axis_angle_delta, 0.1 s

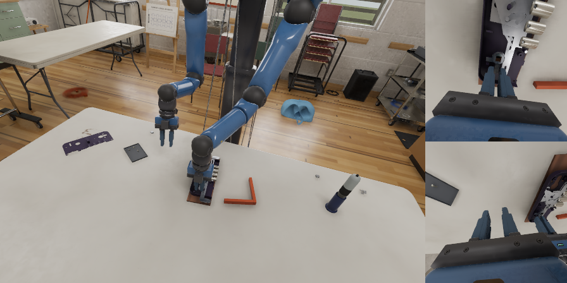R 447 -198 113, 32 9 -94, -26 97 0, 28. L 565 5 37, 0 0 -100, -12 99 0, 13. Base. Camera 1075 158 724, -75 -17 -64, -29 95 8

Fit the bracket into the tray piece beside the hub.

right position: 0.0 0.0 0.0; gripper: 2.8
left position: -0.1 0.0 1.3
